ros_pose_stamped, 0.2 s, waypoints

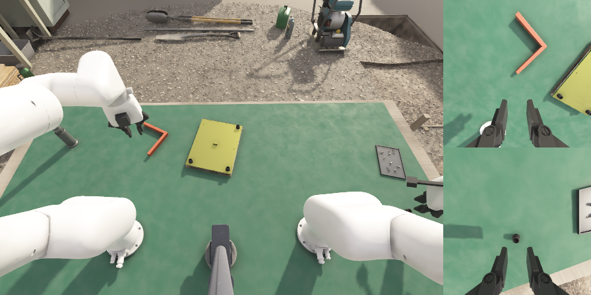R 136 -687 84, 0 0 -100, 88 -48 0, 30. L 379 299 200, 0 0 -100, 28 -96 1, 30. Camera -90 -1 795, 55 -1 -84, -2 -100 0
right_pose: {position: {x: 0.1356, y: -0.6868, z: 0.0841}, orientation: {x: -0.859, y: -0.511, z: -0.001, w: 0.001}}
right_gripper: {position: 0.0299}
left_pose: {position: {x: 0.3791, y: 0.2985, z: 0.2000}, orientation: {x: 0.990, y: 0.139, z: 0.002, w: 0.003}}
left_gripper: {position: 0.0298}

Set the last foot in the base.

right_pose: {position: {x: 0.1356, y: -0.6858, z: 0.0811}, orientation: {x: -0.859, y: -0.511, z: -0.001, w: 0.000}}
left_pose: {position: {x: 0.3791, y: 0.2986, z: 0.2000}, orientation: {x: 0.990, y: 0.139, z: 0.001, w: 0.002}}
